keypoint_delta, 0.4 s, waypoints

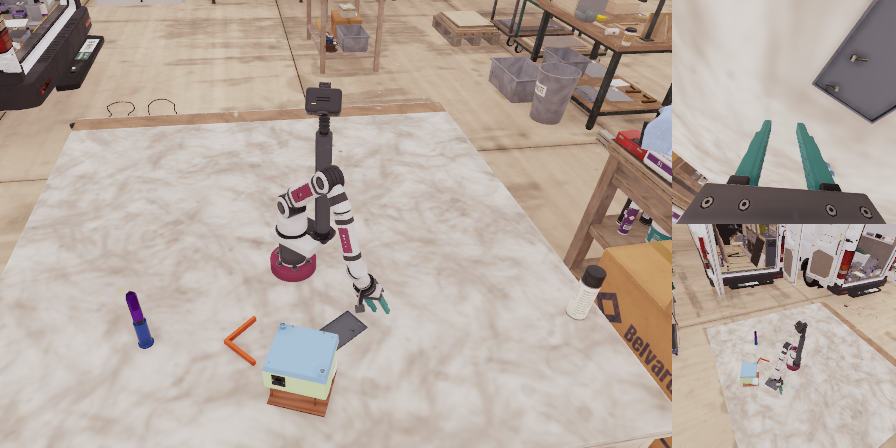R 189 1248 1108, 40 90 17, -86 31 41, 36. Camera 1292, 2 63 78, 100 -3 0

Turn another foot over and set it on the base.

R490505555482469610475442607
